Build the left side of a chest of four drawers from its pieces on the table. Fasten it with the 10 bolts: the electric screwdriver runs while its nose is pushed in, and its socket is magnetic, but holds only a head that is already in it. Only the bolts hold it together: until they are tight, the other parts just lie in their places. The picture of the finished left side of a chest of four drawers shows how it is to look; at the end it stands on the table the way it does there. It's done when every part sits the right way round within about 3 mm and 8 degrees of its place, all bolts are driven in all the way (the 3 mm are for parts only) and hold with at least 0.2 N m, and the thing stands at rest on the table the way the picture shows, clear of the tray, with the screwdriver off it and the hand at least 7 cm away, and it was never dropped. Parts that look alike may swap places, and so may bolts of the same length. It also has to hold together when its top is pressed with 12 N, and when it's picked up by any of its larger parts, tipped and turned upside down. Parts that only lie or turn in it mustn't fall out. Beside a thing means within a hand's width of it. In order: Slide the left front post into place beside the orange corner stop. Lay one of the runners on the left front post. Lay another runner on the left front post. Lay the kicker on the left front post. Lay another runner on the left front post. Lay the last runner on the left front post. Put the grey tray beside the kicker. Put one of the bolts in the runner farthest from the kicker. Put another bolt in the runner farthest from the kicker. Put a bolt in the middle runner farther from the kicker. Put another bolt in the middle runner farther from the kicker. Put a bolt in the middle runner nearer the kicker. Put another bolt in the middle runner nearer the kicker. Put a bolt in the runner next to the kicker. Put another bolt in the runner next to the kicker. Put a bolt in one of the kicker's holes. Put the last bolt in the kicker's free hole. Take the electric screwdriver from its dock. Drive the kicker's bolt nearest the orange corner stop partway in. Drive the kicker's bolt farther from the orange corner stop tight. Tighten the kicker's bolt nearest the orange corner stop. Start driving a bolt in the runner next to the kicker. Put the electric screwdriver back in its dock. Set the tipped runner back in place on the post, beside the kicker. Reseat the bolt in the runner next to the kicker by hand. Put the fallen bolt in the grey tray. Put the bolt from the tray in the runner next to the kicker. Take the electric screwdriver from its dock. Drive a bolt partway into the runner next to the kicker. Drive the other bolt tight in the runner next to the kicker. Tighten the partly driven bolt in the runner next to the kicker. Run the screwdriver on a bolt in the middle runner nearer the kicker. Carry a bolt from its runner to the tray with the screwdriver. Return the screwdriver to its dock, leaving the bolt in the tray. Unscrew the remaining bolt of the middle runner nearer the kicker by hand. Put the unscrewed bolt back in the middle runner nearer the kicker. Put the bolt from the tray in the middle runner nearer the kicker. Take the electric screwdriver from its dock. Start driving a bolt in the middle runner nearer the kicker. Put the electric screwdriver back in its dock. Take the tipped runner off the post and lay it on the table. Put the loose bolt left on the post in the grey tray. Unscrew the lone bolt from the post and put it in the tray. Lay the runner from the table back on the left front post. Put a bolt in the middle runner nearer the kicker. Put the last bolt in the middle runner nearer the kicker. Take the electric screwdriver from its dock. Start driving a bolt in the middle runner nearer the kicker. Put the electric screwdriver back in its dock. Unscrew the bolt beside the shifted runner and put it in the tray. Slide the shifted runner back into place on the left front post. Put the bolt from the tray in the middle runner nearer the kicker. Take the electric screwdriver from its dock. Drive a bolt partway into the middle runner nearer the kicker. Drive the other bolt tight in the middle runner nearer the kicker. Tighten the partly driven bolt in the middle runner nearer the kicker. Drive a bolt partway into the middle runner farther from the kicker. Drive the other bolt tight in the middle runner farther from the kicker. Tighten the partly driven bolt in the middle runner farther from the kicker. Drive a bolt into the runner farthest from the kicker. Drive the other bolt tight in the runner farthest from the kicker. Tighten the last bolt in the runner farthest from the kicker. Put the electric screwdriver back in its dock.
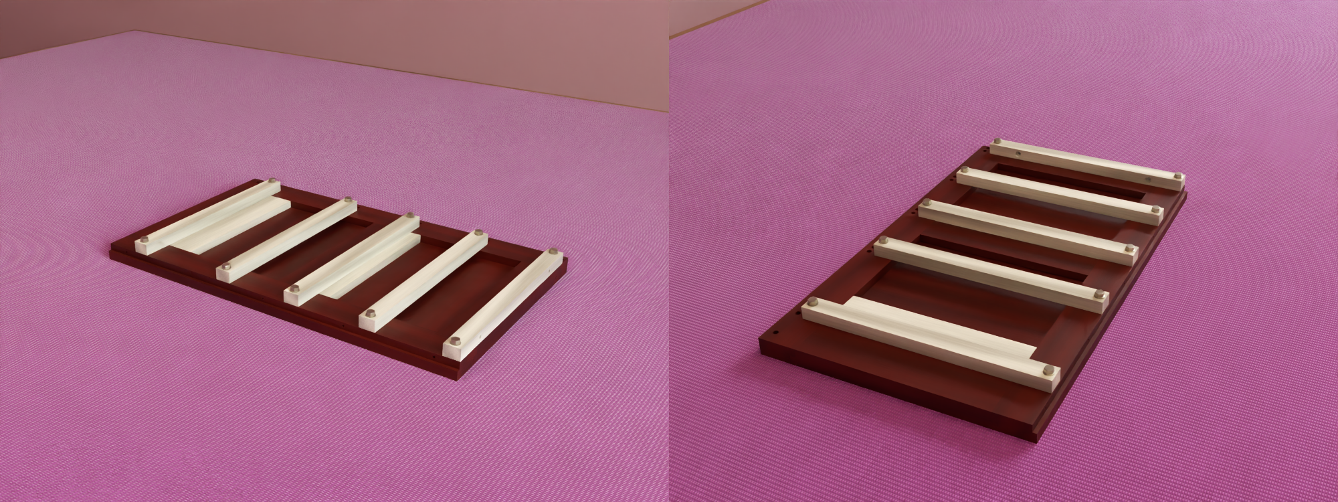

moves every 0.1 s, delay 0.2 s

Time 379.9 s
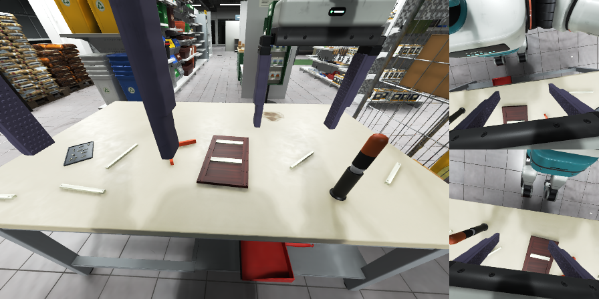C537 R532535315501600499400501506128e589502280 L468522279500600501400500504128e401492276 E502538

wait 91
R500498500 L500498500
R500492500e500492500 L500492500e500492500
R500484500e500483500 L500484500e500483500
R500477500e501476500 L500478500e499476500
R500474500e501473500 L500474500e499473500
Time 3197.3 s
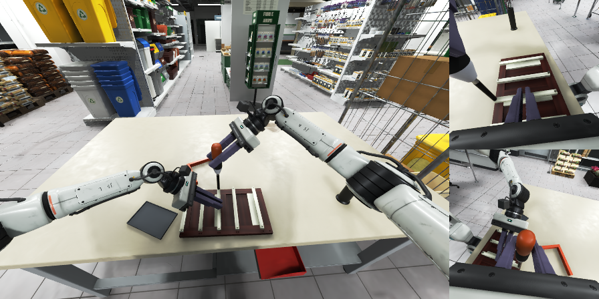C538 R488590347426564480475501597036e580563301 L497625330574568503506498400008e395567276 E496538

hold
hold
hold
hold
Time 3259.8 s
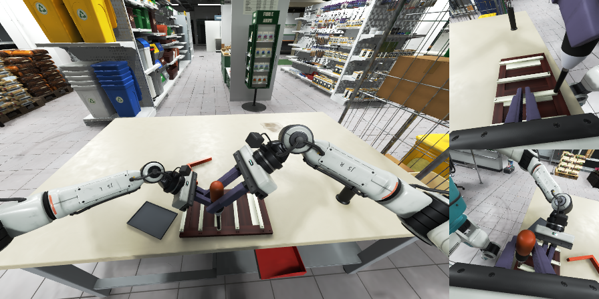C538 R490591307426564480475501597036e602571287 L497625330574568503506498400008e395567276 E496538

hold
hold
hold
hold
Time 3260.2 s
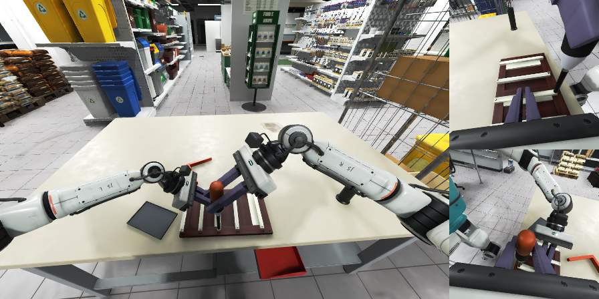C538 R490591307426564480475501597036e602571287 L497625330574568503506498400008e395567276 E496538

hold
R501505500
hold
hold
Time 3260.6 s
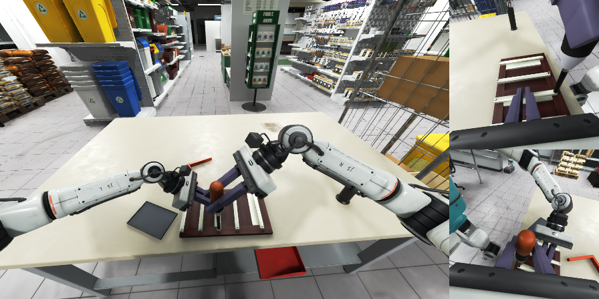C538 R490591307426564480475501597036e602571287 L497625330574568503506498400008e395567276 E496538

hold
hold
R500505501
hold
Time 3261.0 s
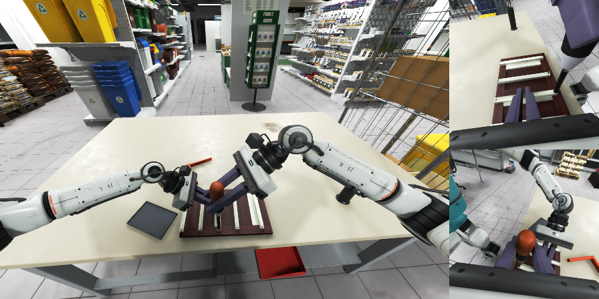C538 R490592307426564480474501597036e602571287 L497625330574568503506498400008e395567276 E496538

L500501500
hold
hold
hold
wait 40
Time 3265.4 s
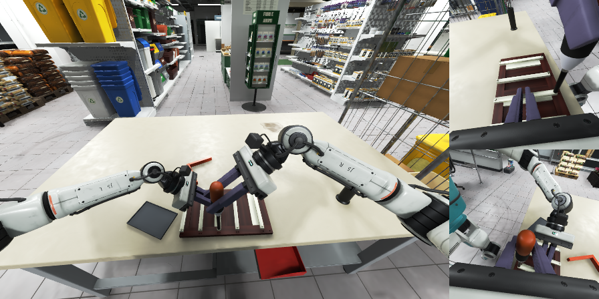C538 R490592307426564480475501597036e602571287 L497625330574568503506498400008e395567276 E496538

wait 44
R500504500
R500501500 L500502500
R500499500 L500503500
R500499500
R500498500
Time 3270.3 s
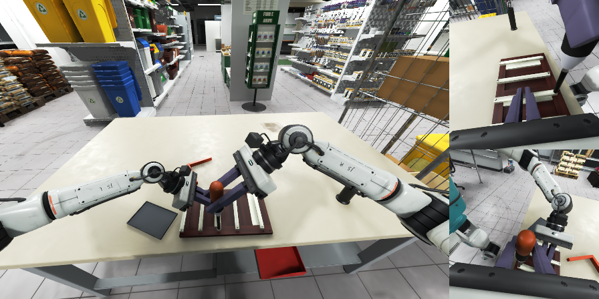C538 R490591307426564480475501597036e602571287 L497625330574568503506498400008e395567276 E496538

R500495500
R500492501
R500488501
R500489500
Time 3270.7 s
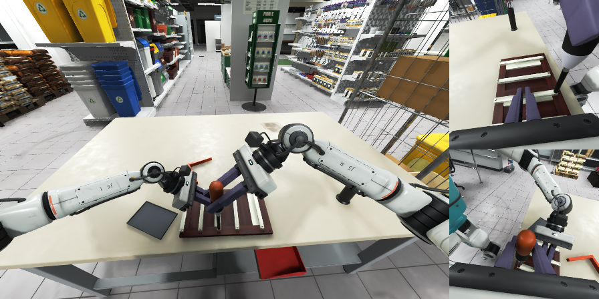C538 R490590307426564480475501597036e602571287 L497625330574567503506498400008e395567276 E496538

R500488500 L499502500
R500488500 L499501500
hold
hold
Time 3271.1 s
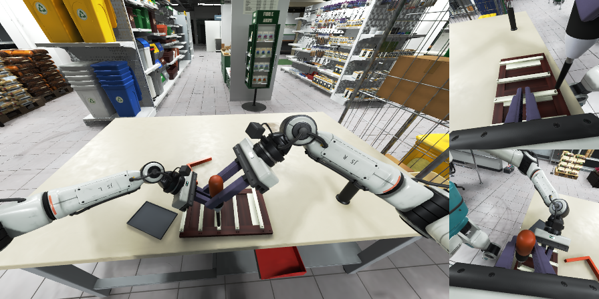C538 R490585307426565481475501597036e601569289 L497625330574567503505498400008e395567276 E496538

hold
hold
hold
hold
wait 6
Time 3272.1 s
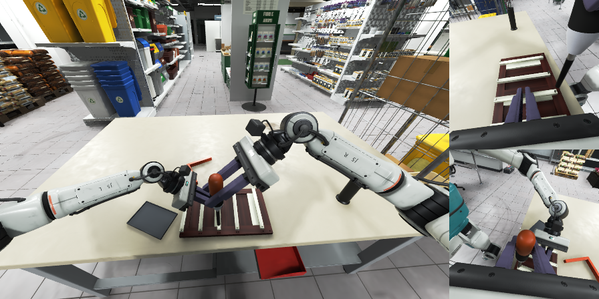C538 R490584307426564480475501597036e601568289 L497625330574568503505498400008e395567276 E496538

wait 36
R502499500 L500499500
R511499501 L500492500
R522499501 L503484500
R533499502500500501500 L511482501
R536501502 L520487501
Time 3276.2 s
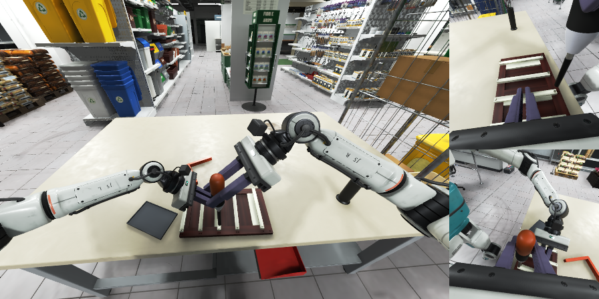C538 R491584307426565480475501597036e603568288 L496624330573568503505498400008e394566276 E496538

R526506501 L531495501
R512508500 L534503501
R503506501 L525509500
R501503501 L513511500
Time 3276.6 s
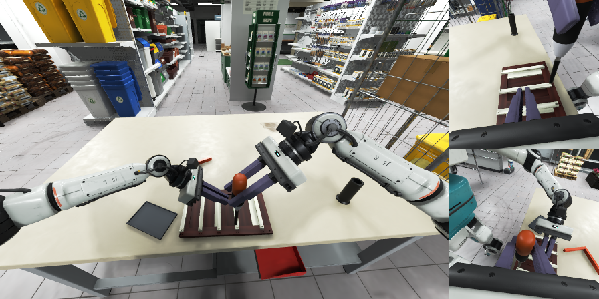C538 R504585308425564481476501597036e612568280 L505619331573568503505498400008e398564280 E496538

R500502500 L505511500
L501510500
R500500500 L500507500
L500504500
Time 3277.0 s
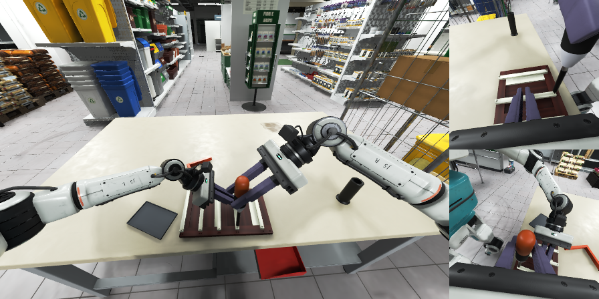C538 R505588308426564480475501597036e613568280 L512623331573568503505498400008e404566283 E496538

hold
L500502500
hold
hold
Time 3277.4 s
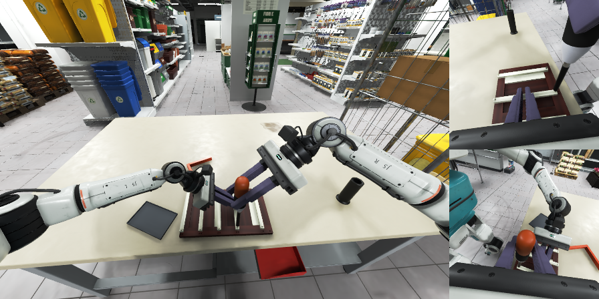C538 R505588308426564480475501597036e613568279 L512625331574568503505498400008e405568282 E496538

hold
hold
hold
hold
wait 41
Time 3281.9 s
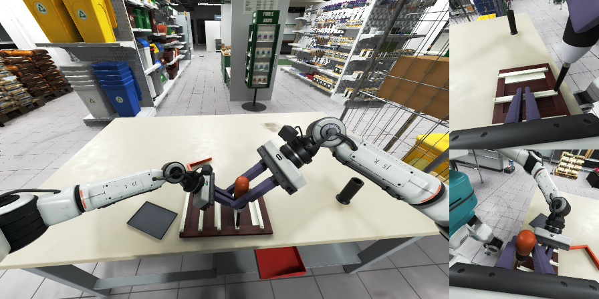C538 R505588308426564480475501597036e613568280 L512625331574568503506498400008e405568282 E496538

hold
hold
hold
hold
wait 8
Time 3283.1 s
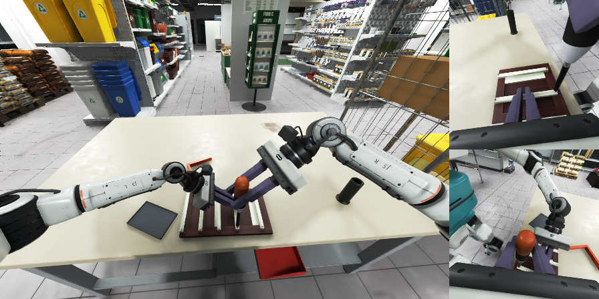C538 R505588308426564480475501597036e613568280 L512625331574568503505498400008e405568282 E496538

hold
hold
hold
hold
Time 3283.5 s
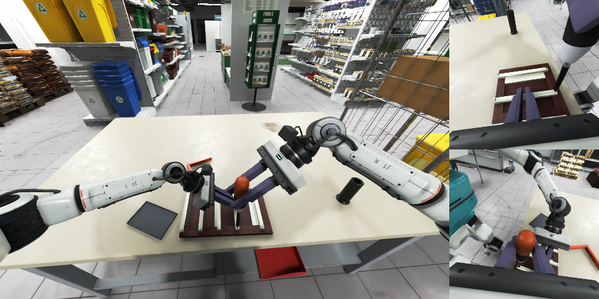C538 R505588308426564480475501597036e613568280 L512625331574568503505498400008e405568282 E496538

hold
hold
hold
hold
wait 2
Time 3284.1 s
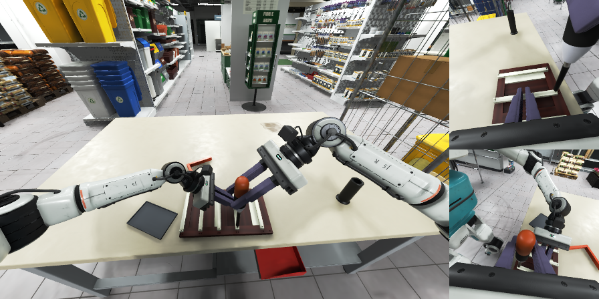C538 R505588308426564480475501597036e613568280 L512625331574568503505498400008e405568282 E496538

hold
hold
hold
hold
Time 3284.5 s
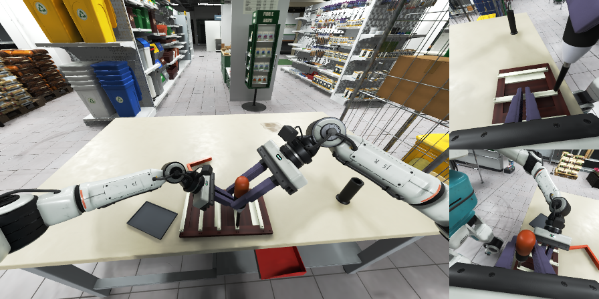C538 R505588308426564480475501597036e613568280 L512625331574568503506498400008e405568282 E496538

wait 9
R500500500
R500500499
R500500499
R500500500
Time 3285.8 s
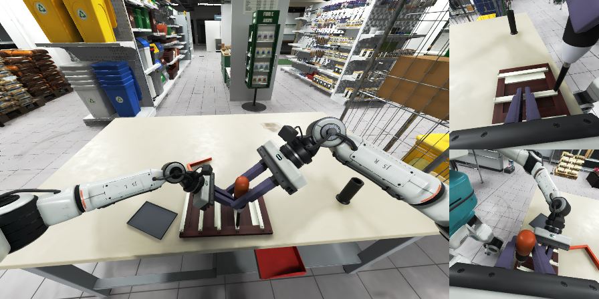C538 R505588308426564480475501597036e613568280 L512625331574568503506498400008e405568282 E496538

R500500500
R500500500
hold
hold
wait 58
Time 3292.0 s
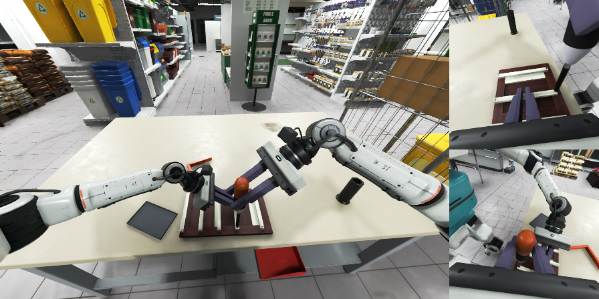C538 R505588308426564480475501597036e613568279 L512625331574568503506498400008e405568282 E496538

hold
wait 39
R501500500
hold
R500500499
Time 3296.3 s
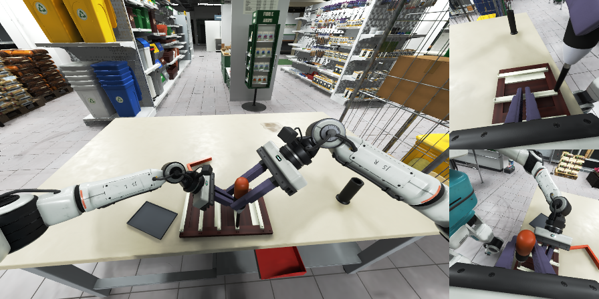C538 R505588308426564480475501597036e613568279 L512625331574568503506498400008e405568282 E496538

R499500499
hold
R501500500
hold
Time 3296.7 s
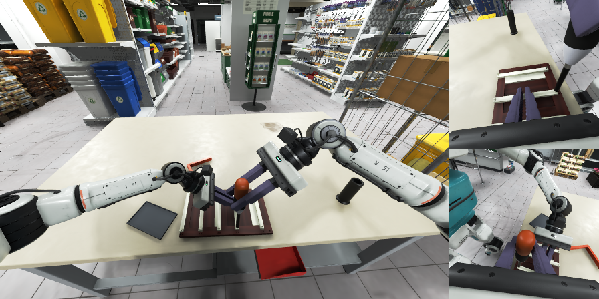C538 R505589308426564481475501597036e613569279 L512625331574568503506498400008e405568282 E496538

R502500500
hold
R501499501
R500499502499500499500
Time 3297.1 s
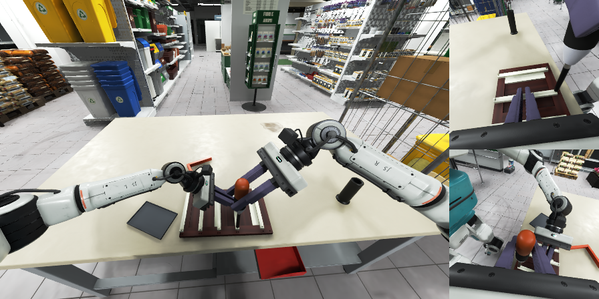C538 R506589308426564480475501597036e613569279 L512625331574568503506498400008e405568282 E496538

hold
R499500501
R499500500
hold
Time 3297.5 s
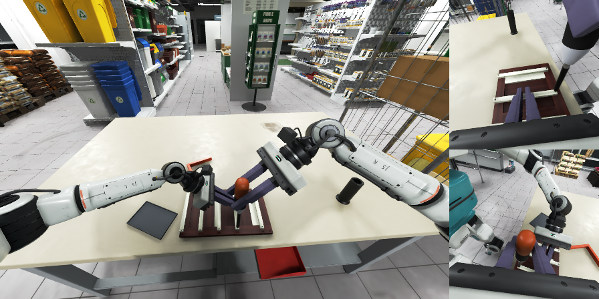C538 R505589308426564480475502597036e613569280 L512625331574568503506498400008e405568282 E496538

R500499499
R500499498e503497500
R501499499
hold
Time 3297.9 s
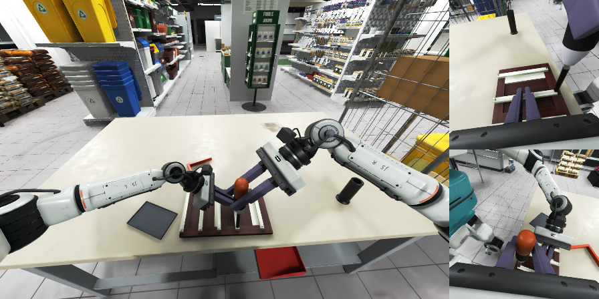C538 R505589308426564480475502597036e612569280 L512625331574568503505498400008e405568282 E496538

R502499500
R502500501
R501500502
R500500502
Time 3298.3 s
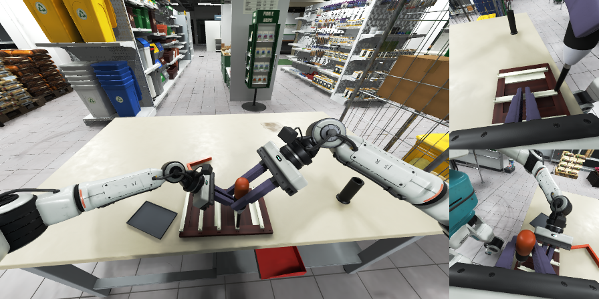C538 R506588308426564480475501597036e613567279 L512625331574568503505498400008e404567282 E496538

R499500502
R498500501
hold
R499500499
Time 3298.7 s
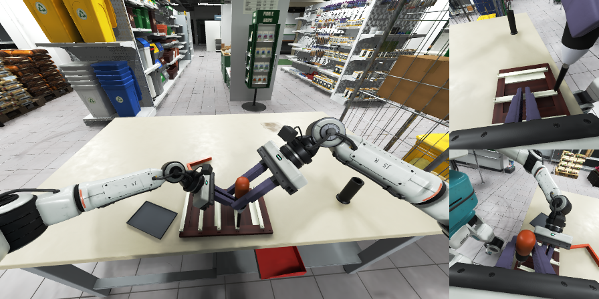C538 R506588308426564480475502597036e613567280 L512625331574568503505498400008e404567282 E496538

R500500498
hold
R501499500
R501499500
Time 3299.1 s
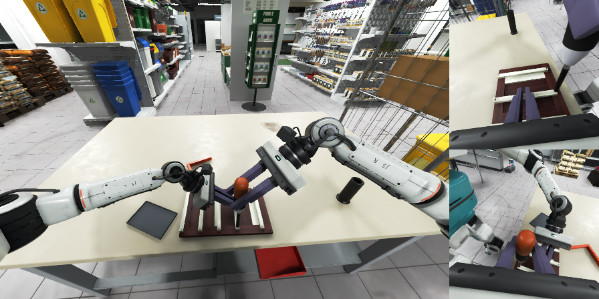C538 R505589308426564480475502597036e613567280 L512625331574568503505498400008e405567282 E496538

hold
hold
hold
hold
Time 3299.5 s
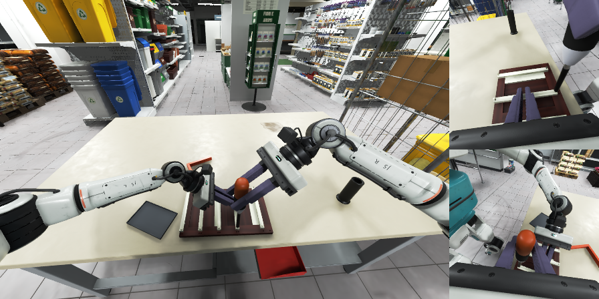C538 R505589308426564480475501597036e613567279 L512625331574568503505498400008e405567282 E496538

hold
hold
hold
hold
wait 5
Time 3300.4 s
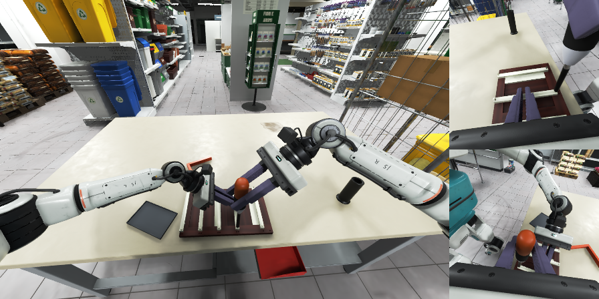C538 R505589308426564480475501597036e613567279 L512625331574568503505498400008e404567282 E496538

hold
hold
hold
hold
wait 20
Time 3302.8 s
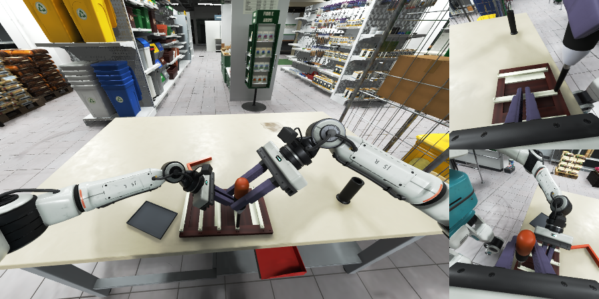C538 R505589308426564480475501597036e613567279 L512625331574568503506498400008e404567282 E496538

hold
hold
hold
hold
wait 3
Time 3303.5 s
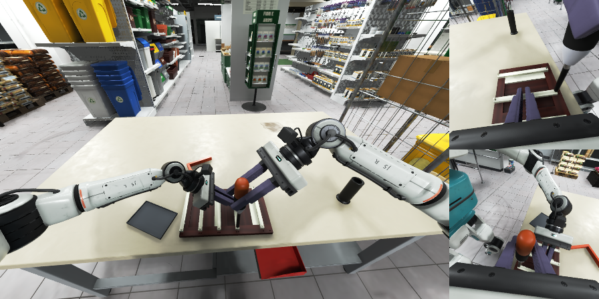C538 R505589308426564480475501597036e613567279 L512625331574568503506498400008e404567282 E496538

hold
hold
hold
hold
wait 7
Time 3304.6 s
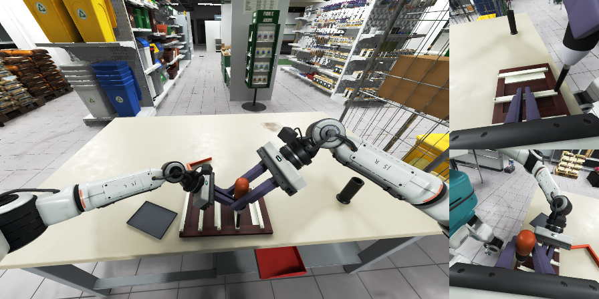C538 R505589308426564480475501597036e613567279 L512625331574568503506498400008e404567282 E496538

hold
hold
hold
hold
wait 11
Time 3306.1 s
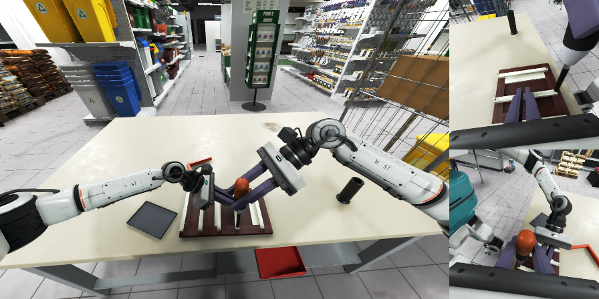C538 R505589308426564480475501597036e613567279 L512625331574568503506498400008e404567282 E496538

hold
hold
hold
hold
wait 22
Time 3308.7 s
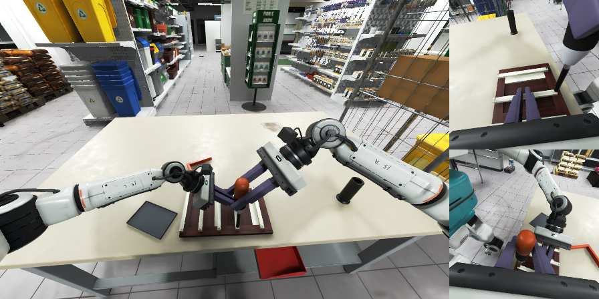C538 R505589308426564480475501597036e613567279 L512625331574568503506498400008e404567282 E496538

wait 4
R500500500
R500501501
R501502501
R501501500 L500501500
R501502500
R501503500
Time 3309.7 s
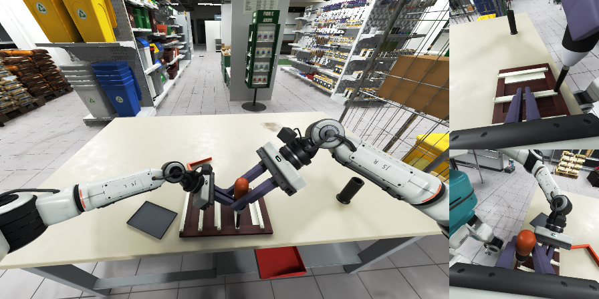C538 R505589308426564480475502597036e613568280 L512625331574568503506498400008e404567282 E496538

R501504500 L500501500
hold
R500504500
R500505500
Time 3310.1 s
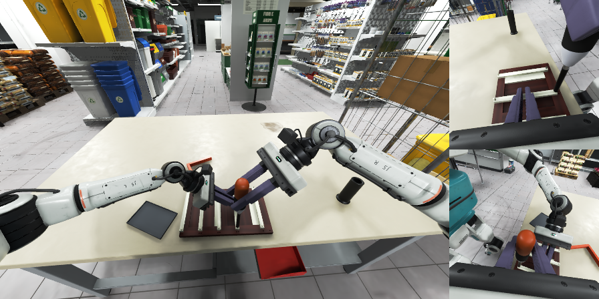C538 R505589308426564480475501597036e613568279 L512625331574568503505498400008e404567283 E496538

hold
R501504500
hold
hold
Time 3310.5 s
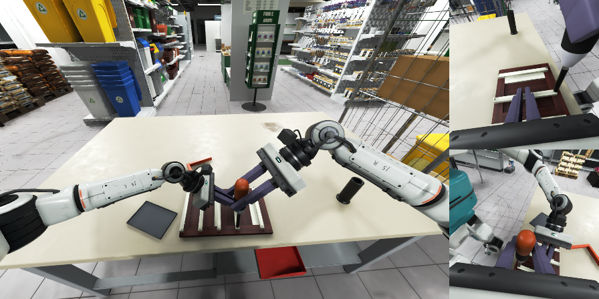C538 R505590308426564480475501597036e613568279 L512625331574568503506498400008e404568283 E496538

hold
R501504500
hold
hold
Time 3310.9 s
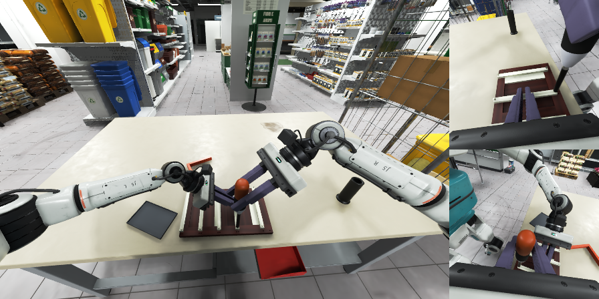C538 R505590308426564480475501597036e613568279 L512625331574568503505498400008e404567283 E496538

hold
hold
R500504500
hold
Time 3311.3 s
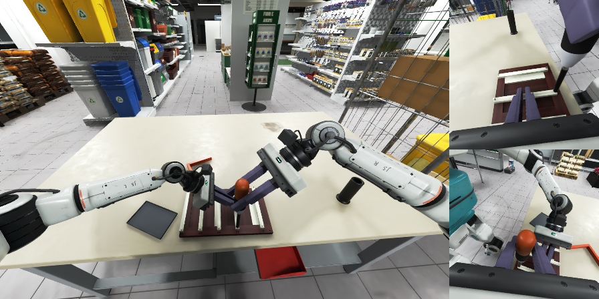C538 R506590308425564480475501597036e613568279 L512625331574568503506498400008e404567283 E496538

R501504500
R501504500
hold
hold
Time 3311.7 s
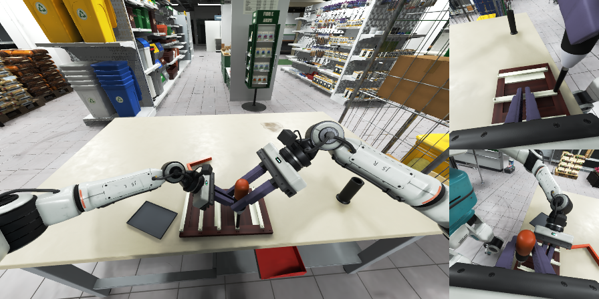C538 R505590308426564480475501597036e613568279 L512625331574568503505498400008e404567283 E496538

R500504500
hold
hold
R501504500
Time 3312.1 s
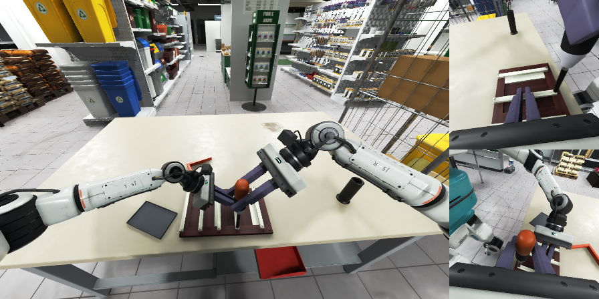C538 R505590308426564480475501597036e613568279 L512625331574568503505498400008e404567283 E496538

hold
hold
hold
hold
